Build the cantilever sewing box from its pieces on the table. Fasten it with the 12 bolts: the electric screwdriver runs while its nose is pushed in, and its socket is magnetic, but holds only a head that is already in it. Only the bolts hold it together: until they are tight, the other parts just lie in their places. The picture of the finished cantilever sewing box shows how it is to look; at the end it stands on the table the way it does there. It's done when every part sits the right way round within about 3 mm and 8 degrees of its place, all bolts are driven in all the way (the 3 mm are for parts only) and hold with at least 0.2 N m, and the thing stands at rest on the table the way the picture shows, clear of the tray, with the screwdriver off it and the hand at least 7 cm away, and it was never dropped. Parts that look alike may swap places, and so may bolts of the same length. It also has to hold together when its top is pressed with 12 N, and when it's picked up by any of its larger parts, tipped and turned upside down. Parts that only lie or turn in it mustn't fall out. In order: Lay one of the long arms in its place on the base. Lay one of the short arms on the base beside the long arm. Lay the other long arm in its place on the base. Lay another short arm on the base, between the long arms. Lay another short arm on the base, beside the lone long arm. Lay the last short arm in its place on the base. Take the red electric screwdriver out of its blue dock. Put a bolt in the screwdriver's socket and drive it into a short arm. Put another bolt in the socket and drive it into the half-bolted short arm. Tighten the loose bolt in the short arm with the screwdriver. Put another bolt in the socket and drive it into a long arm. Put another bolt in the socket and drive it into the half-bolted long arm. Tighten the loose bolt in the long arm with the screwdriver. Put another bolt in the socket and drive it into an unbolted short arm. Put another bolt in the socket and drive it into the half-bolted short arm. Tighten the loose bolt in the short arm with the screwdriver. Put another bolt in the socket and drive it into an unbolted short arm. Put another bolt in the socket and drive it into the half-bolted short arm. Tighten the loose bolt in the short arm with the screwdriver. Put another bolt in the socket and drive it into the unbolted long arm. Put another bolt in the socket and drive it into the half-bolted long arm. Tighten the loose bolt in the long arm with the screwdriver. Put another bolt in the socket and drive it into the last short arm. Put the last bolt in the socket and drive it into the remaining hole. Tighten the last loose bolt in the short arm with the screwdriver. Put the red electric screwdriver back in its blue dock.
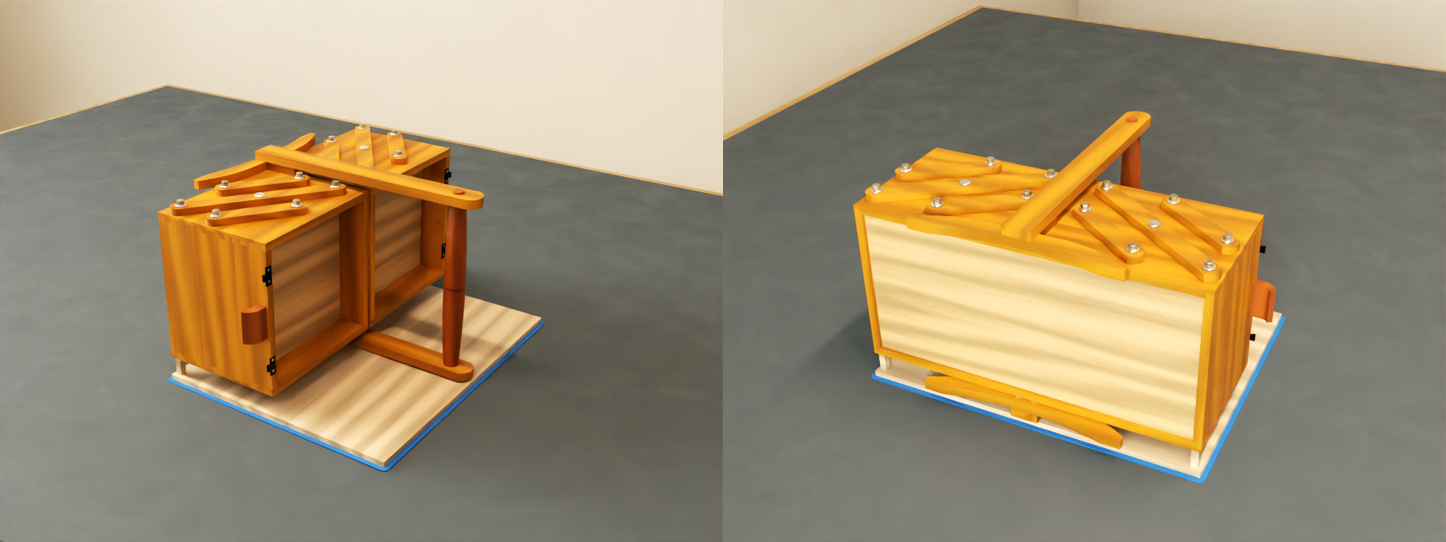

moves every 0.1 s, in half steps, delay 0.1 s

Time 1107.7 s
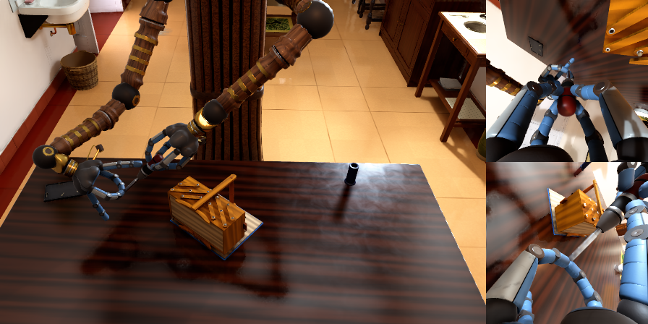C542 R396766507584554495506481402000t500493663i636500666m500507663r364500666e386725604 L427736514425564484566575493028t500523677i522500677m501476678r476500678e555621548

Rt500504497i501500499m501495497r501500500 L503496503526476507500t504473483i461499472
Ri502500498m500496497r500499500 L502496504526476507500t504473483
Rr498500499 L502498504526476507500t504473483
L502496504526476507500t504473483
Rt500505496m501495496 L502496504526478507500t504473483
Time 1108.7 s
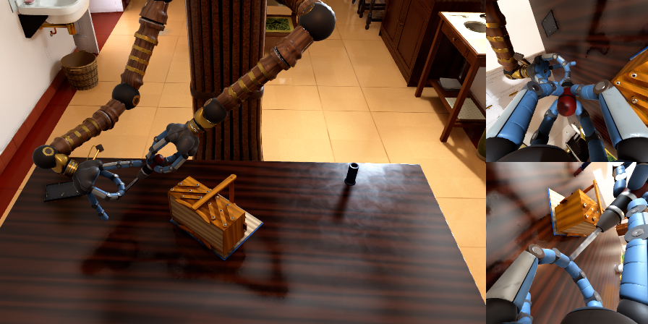C542 R396766507584554495506481402000t500493663i636500666m500507663r363500664e386725604 L427736515425564481545569557028t500523677i522500677m500476678r476500678e557623548

Ri501500499r504500503 Lt504473483
Rt500508493i501500499m501489492 L503498503t504473483
Ri498500501m501488491r502500502 Lt504473483
Rt500509492m500488490r502500502 Lt504473483
Ri496500502m500487490r503500502 Lt504473483
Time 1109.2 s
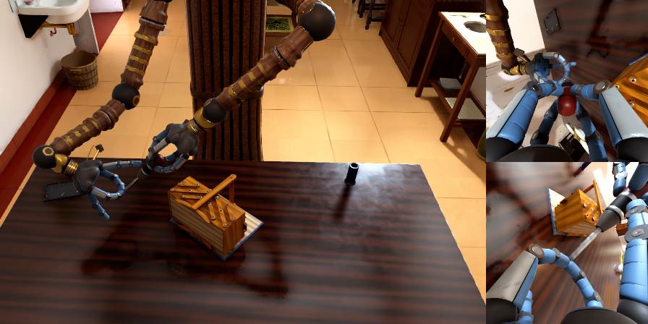C542 R396766507584554495506481402000t500493663i634500667m500507663r367500667e386725604 L427736515426564481542567561028t500523677i522500677m500476678r476500678e557623548

Rt500510491i497500502m501486489 Lt504473483
Rt500508493m501490492 Lt504473483
Rt500505495i501500500m501493495r499500499 Lt504473483
Rt500504497i503500498m501496497r496500498 Lt504473483
Ri504500497r495500497 Lt504473483
Ri504500497r495500497 Lt504473483
Rt500504496i504500497m500495496 Lt504473483
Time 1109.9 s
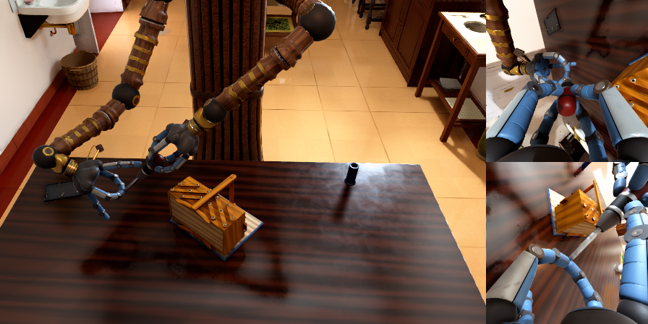C542 R396766507584554495506481402000t500493663i633500667m500507663r366500667e386725604 L427736515426564481542567561028t500523677i522500677m500476678r476500678e557623548

Rt500505496i502500499m500494496r498500498 Lt504473483
Rt500505495m501493495r497500497 Lt504473483
Rt500506495i499500501r497500498 Lt504473483
Ri498500501m500492494r502500502 Lt504473483
Rt500507494m500491493 Lt504473483
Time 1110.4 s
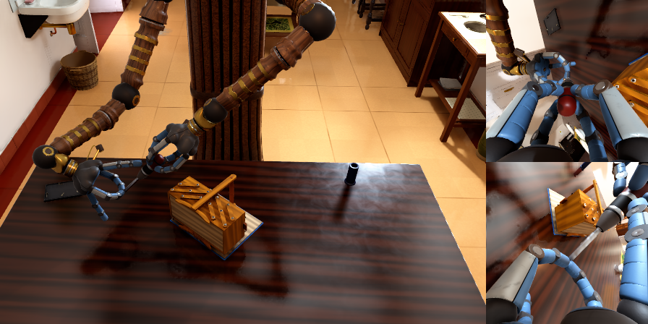C542 R396766507584554495506481402000t500493663i637500665m500507663r361500663e386725604 L427736515426564481542567561028t500523677i522500677m500476678r476500678e557623548

Ri498500501m500490493r501500501 Lt504473483
Rt500508493i498500501m501489492 Lt504473483
Ri498500502m501489491 L500498503494506500500t504473483
Rt500509492i498500502m500488490 L500498503484514499500t504473483
Ri498500502m500487490 L500498500477520495500t504473483i461499472
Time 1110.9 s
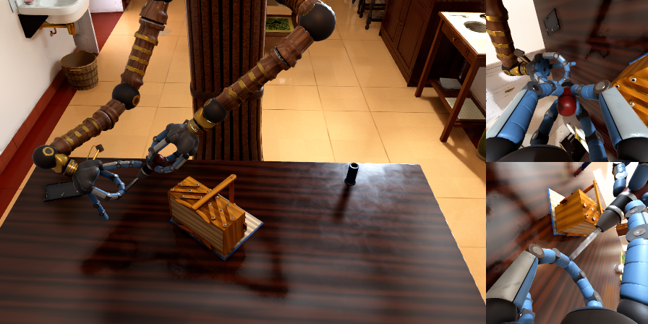C542 R396766507584554495506481402000t500493663i634500667m500507663r362500665e386725604 L427736515425564481543568559028t500523677i522500677m500476678r476500678e557623548

Rt500510491m500486489r501500500 L500498500474524495500t504473483m500543468
Ri499500500r501500501 L499498501474524495500t504473483
Rt500508493i500500499m501489491 L501500501473524494500t504473483i461500471
Rt500506495m501493495r502500501 L501500501473526494500t504473483i460500470
Rt500504497i503500498m501496497r499500499 L499500501474526495500t503473483i460500471
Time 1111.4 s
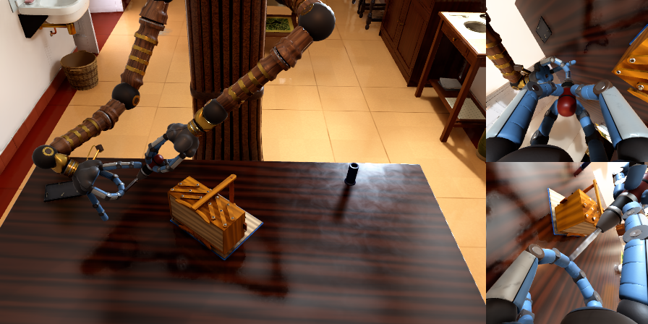C542 R396766507584554495506481402000t500493663i631500669m500507663r362500665e386725604 L427736514425564482557576532028t500523677i522499677m500476678r476500678e556623548

Ri504500498r496500497 L499498501479520497500t503473483i461500471
Ri504500497r495500496 L500498503483514498500t503473483
Rt500502498i500500499m500498498r498500498 L500498503490508499500t503473483m501543468
Rt500499500i497500502m500499500r504500503 Lt503473483
Rm500501500r503500502 Lt503473483
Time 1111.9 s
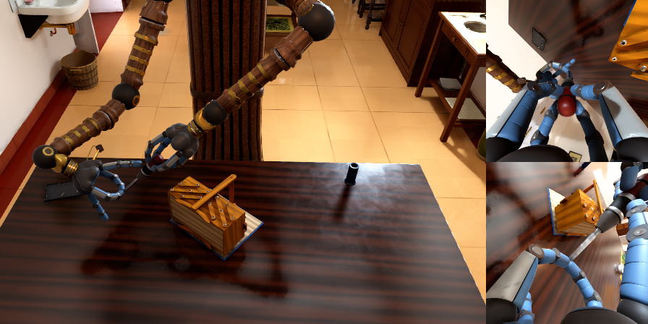C542 R396766507584554495506481402000t500493663i635500666m500508663r363500665e386725604 L427737514425564484564577508028t500523677i522499677m500476678r476500678e556623548

Rt500498500m500502500r502500502 Lt503473483i461500472
Rt500498500m500503500r503500502 Lt503473483
Rt500496500m500504500r501500501 Lt503473483
Rt500492500i506500496m500506500r495500496 Lt503473483
Rt500492501i510500493r491500493 Lt503473483
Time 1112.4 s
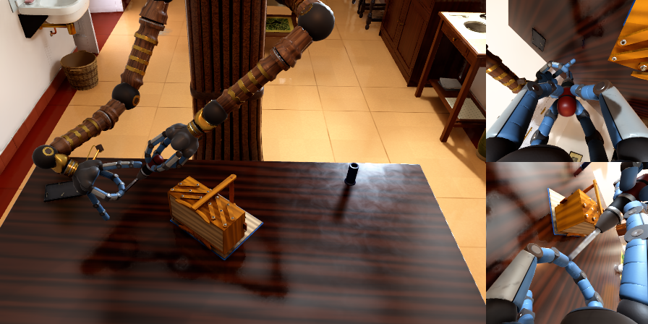C542 R396766507584554495506481402000t500491662i632500668m500510663r367500668e386725604 L427737514425564484564577508028t500523677i522500677m500476678r476500678e556623548

Rt500493501i510500492r494500495 Lt503473483i462500472
Rt500498501i507500494r492500493 Lt503473483i461500471
Rt500502500i504500496r495500496 Lt503473483
Rr495500496 Lt503473483
R494492503r495500496 Lt503473483i461500472
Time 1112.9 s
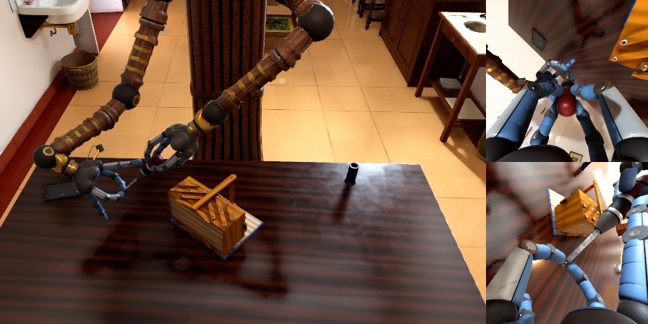C542 R396766507584554495506481402012t500483663i641500662m500515663r359500662e386725604 L427737514425564484564577508028t500523677i522500677m500476678r476500678e556623548

R480486504r497500497 Lt503473483
R480486504 Lt503473483
Lt503473483
Lt503473483
Lt503473483
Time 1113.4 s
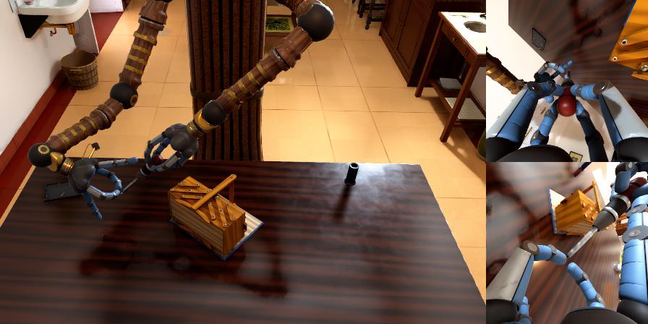C542 R393764507584554495506481402011t500485663i641500662m500515663r355500658e384724603 L426737514425564484564577508028t500523677i522500677m500476678r476500678e556623548

Lt503473483
Lt503473483e504514498
Lt503473483
Lt503473483e504516498
R502498504 Lt503473483
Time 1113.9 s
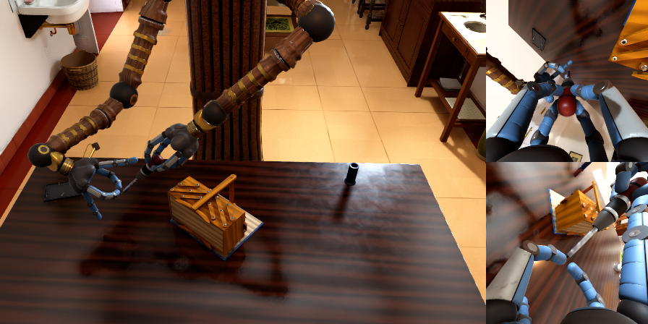C542 R393764507584554495506481402011t500485663i641500662m500515663r354500658e384723603 L427737514425564484564577508028t500523677i522500677m500476678r476500678e556624548

Lt503473483e504514498
Re497500494 Lt503473483
Lt503473483r535499476
Lt503473483e503512500
Lt503473483
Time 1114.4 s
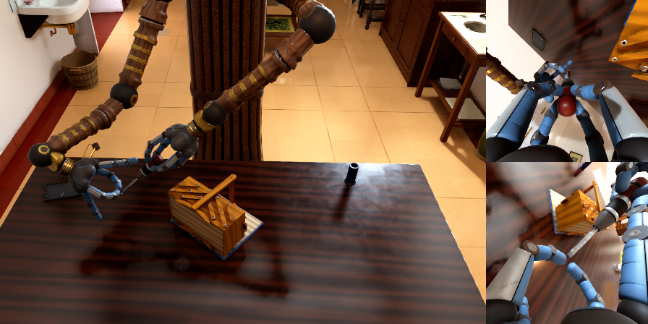C542 R393765507584554495506481402011t500485663i641500662m500515663r354500658e384724603 L427737515425564484564577508028t500523677i522500677m500476678r476500678e557625548

Lt503473483e503514500
Re498492493 Lt503473483
Lt503473483e501512499
R501496501 Lt503473483
Lt503473483e501514499
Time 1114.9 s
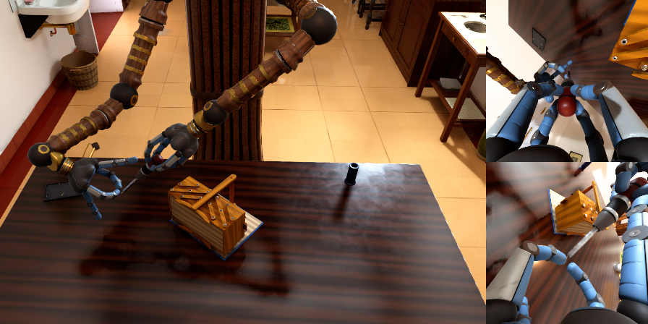C542 R393764507584554495506481402011t500485663i641500662m500515663r354500658e384724603 L426737514425564484564577508028t500523677i522500677m500476678r476500678e558626548

Lt503473483
Lt503473483m501543468e501512499
Re497502494 Lt503473483
Lt503473483e500510500
Lt503473483e500510500
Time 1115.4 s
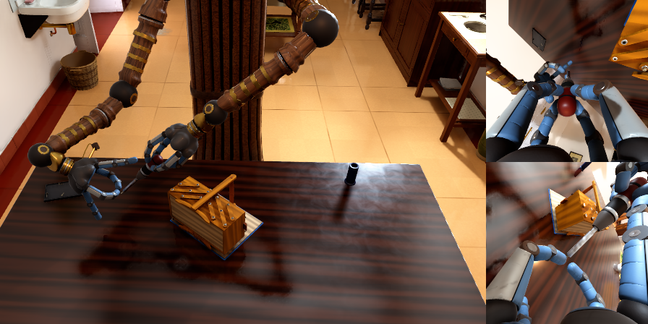C542 R393764507584554495506481402011t500485663i641500662m500515663r354500658e384723603 L426737514425564484564577508028t500523677i522500677m501476678r476500678e560628548

Lt503473483i462500472e501508499
Re498492493 Lt503473483e501512499
Lt503473483
Lt503473483i461500472e500512500
Lt503473483e503510500
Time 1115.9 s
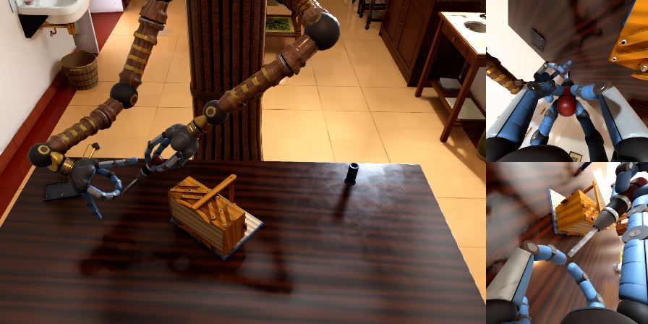C542 R393765507584554495506481402011t500485663i641500662m500515663r354500658e384724603 L427737515425564484564577508028t500523677i522500677m501476678r476500678e561631548

Lt503473483r535500476e501512499
Re497492494 Lt503473483i462499472e500512500
Lt503473483e503516500
Re497506494 Lt503473483e504518501
Lt503473483i461500472e504516501
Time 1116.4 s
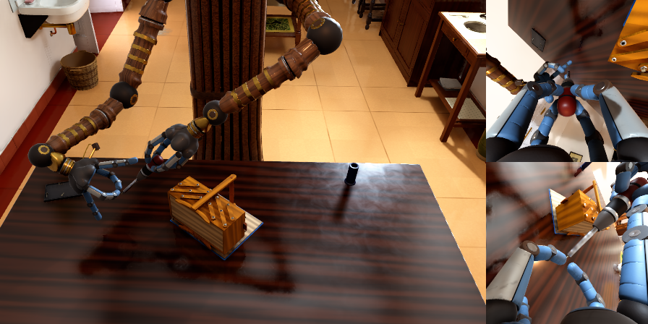C542 R393765507584554495506481402011t500485663i641500662m500515663r354500658e384724603 L427737515425564484564577508028t500523677i522500677m501476678r476500678e564635548

Re498498493 Lt503473483e507522501
Lt503473483e509526502
Re498504493 Lt503473483e510532504
Lt503473483i462499472e512534505
Re497498494 Lt503473483e513544507
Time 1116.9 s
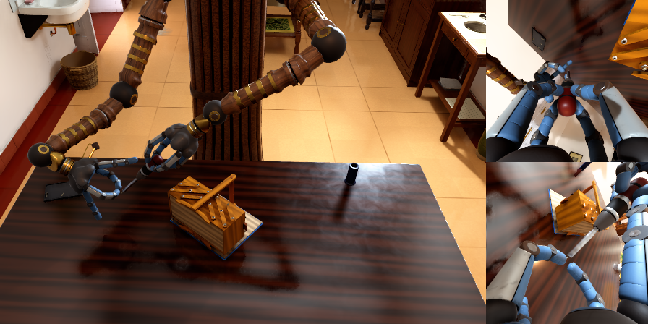C542 R393764507584554495506481402011t500485663i641500662m500515663r354500658e384723603 L427737514425564484564577508028t500523677i522500677m501476678r476500678e569642549

Lt503473483i461499472e516548509
Lt503473483e515556511
Lt503473483e515558514
Lt503473483e513564515
R499496504 L504496504t503473483e512562517
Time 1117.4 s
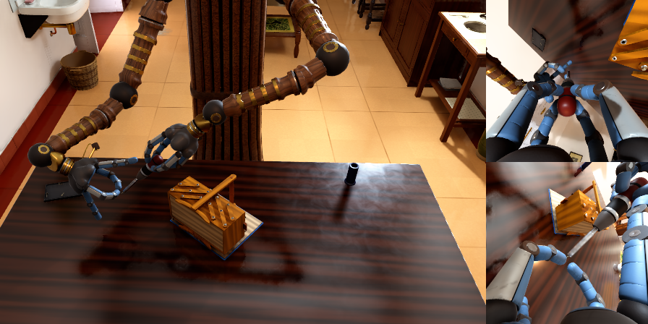C542 R393764507584554495506481402011t500485663i641500662m500515663r354500658e384724603 L427737514425564484564576508028t500523677i522500677m501476678r476500678e574656553

R479500514509506505500 L519494504t503473483
R453502524519514512500e472490512 L534488504t503473483
R435510535528520520500e456490527 L545474501507494493500t503473483
R428520542535526524500 L548458498515488484500t503473483
R427522544538532527500 L542442493520484475500t503473483
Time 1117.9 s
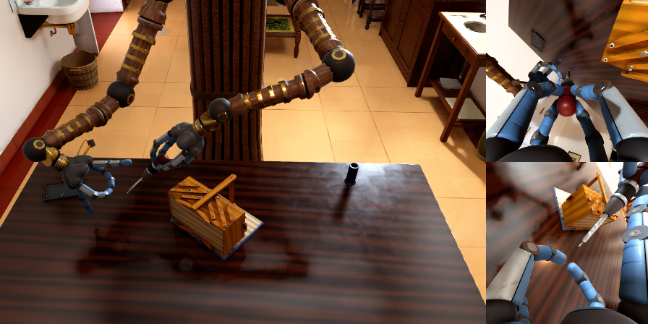C542 R383766511578562495498494400011t500485663i641500662m500515663r354500658e379724607 L433735514427566484565575511028t500523677i522500677m501476678r476500678e581661556

R431522542536534528500 L536432487524482468500t503473483
R435520541534536528500 L533430485525478464500t503473483
R439520539532538530500e492506523 L535436483524476462500t503473483
R441520538531540531500 L540446480524474462500t503473483
R441520538529542530500 L547454478521472462500t503473483e440426488
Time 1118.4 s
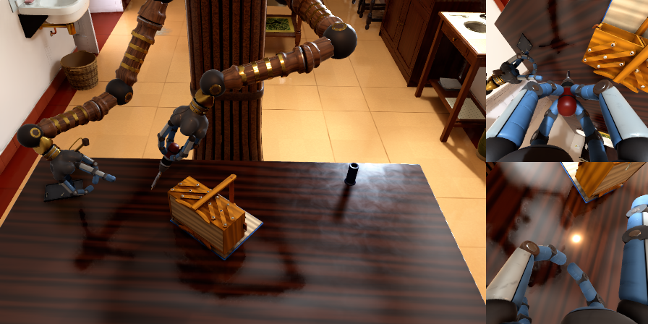C542 R363773522557582496462522410011t500485663i642500662m500515663r354500658e376727615 L444720510452587489579548538028t500523677i522500677m501476678r476500678e575637551

R441520538525542529500 L551464477517474464500t503473483
R442518536522544529500 L553472475513476466500t503473483
R441520538520546532500 L551478477512478470500t503473483
R439522539517546532500 L547484478509480473500t503473483i461500471e455472496
R436520539514544529500 L540496483506484479500t503473483
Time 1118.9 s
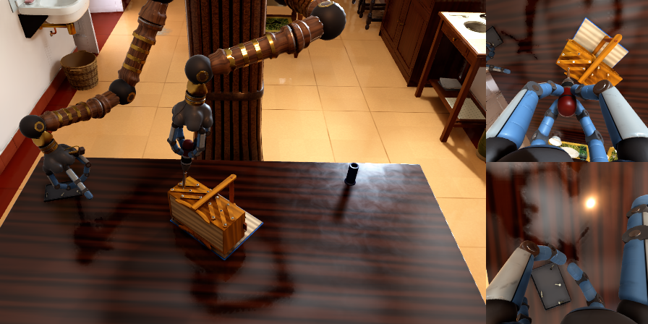C542 R344780532531595498423524441011t500485663i642500662m500515663r354500658e378731621 L459712504484599496577515562028t500523677i522500677m501476678r476500678e564622549

R434522542511544529500 L529510489502488486500t503473483m500543468
R438522541508540527500 L517518494500494492500t503473483i461499472
R445520536507534522500 L506516500t503473483
R457524529504526520500 L503508503t503473483i461499471
R471528520502518515500 Lt503473483
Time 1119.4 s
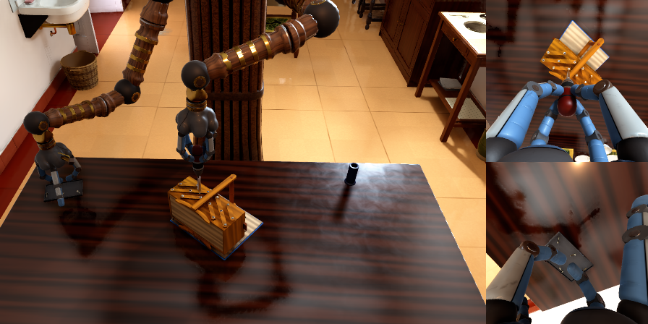C542 R326787543507600500403507478011t500485663i642500662m500515663r354500658e381734627 L465715501496600498572504569028t500523677i522500677m500476678r476500678e559621549

R486526512500510508500 L503494503500500500500t503473483
R497522506 Lt503473483i461500471
R501512501 Lt503473483
Lt503473483
Lt503473483
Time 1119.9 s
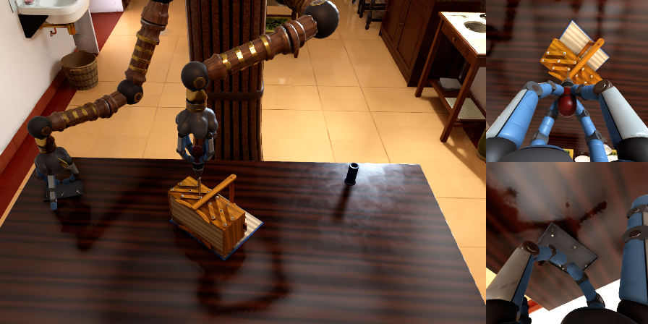C542 R321793545500600500401500487011t500485663i642500662m500515663r354500658e383735629 L465715501496600499572504569028t500523677i522500677m500476678r476500678e559621548

Lt503473483
L503496503t503473483
Lt503473483
Lt503473483
Lt503473483
Lt503473483
Lt503473483
Lt503473483
Lt503473483
Lt503473483
Lt503473483
Lt503473483
Lt503473483
Lt503473483
Lt503473483
